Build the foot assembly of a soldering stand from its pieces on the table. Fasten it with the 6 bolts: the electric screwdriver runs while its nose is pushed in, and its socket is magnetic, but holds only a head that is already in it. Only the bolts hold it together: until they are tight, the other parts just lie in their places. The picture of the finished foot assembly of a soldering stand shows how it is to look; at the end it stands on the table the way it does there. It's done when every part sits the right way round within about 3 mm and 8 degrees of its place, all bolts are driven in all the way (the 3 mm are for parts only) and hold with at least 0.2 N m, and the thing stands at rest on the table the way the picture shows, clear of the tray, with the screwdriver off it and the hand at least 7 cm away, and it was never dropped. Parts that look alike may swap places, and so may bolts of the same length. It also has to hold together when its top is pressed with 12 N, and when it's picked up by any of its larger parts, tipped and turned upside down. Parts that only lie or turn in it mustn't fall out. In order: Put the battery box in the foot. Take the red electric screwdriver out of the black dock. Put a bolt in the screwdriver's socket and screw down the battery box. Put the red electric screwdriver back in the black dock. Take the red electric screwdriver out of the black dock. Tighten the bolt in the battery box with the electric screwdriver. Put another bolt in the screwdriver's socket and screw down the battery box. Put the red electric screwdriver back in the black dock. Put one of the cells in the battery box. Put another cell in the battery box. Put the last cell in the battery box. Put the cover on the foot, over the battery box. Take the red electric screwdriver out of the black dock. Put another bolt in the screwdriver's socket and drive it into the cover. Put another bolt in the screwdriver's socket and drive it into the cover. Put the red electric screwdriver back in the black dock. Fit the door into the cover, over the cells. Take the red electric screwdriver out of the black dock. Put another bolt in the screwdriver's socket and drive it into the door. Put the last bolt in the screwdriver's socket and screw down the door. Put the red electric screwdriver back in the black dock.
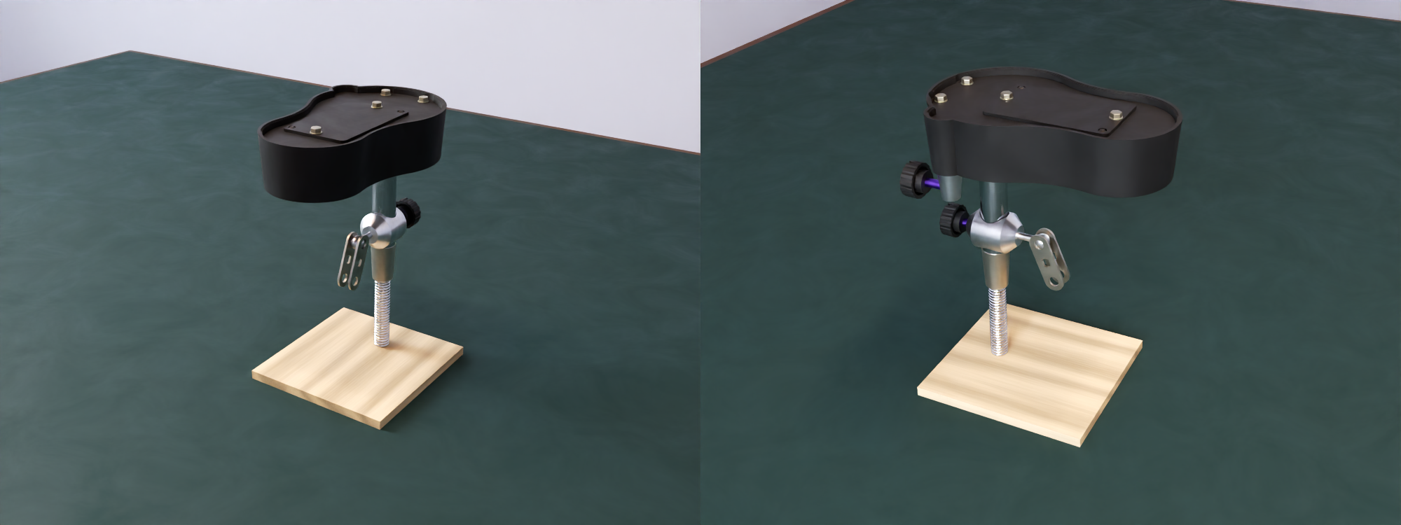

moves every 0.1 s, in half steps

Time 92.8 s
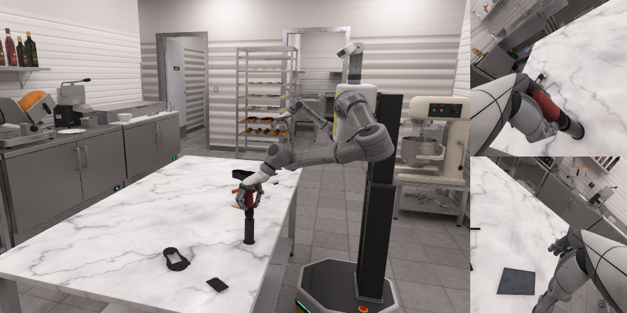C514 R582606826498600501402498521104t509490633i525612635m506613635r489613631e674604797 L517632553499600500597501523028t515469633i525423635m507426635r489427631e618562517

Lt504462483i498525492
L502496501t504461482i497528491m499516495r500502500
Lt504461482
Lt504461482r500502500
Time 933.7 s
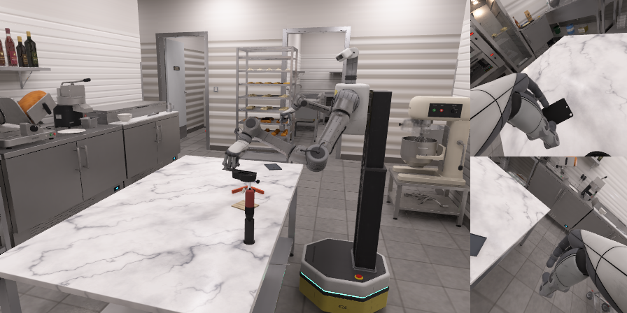C514 R600606896499600501402499521003t517537622i519565623m507547580r489543572e707581877 L497618629487599507561503579017t516473623i517426624m507453578r489456570e597603621

hold
hold
hold
hold
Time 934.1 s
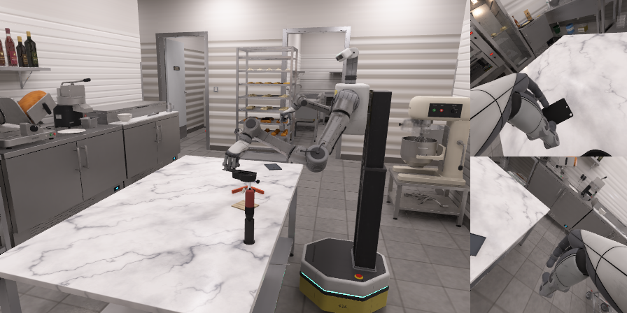C514 R600606896499600501402499521003t517537622i519565623m507547580r489543572e707581878 L497619629487599507561502579017t516473623i517426624m507453578r489456570e597603622

hold
hold
hold
hold
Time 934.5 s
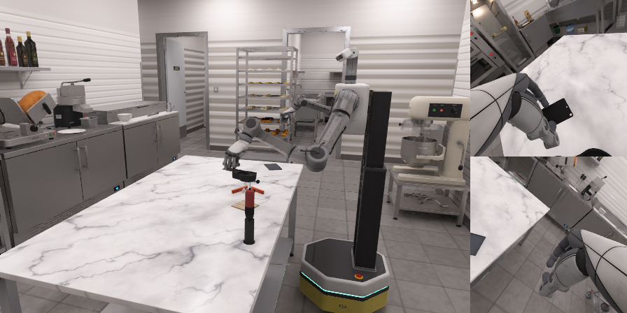C514 R600606896499600501402499521003t517537622i519565623m507547580r489543572e707581878 L497618630487599507561503579017t516473623i517426624m507453578r489456570e597603622

hold
hold
hold
hold
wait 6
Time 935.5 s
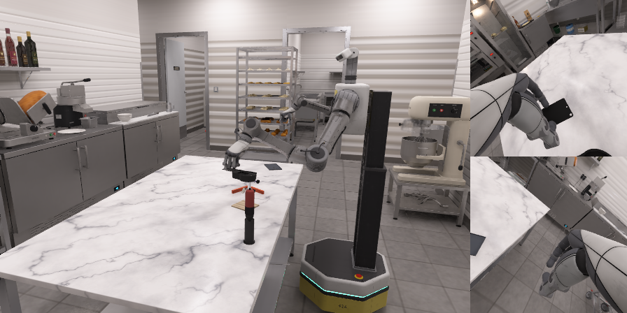C514 R600606896499600501402499521003t517537622i519565623m507547580r489543572e707581878 L497618630487599507561503579017t516473623i517426624m507453578r489456570e597603622

L505496502
L512490508
L522486519
L535484533
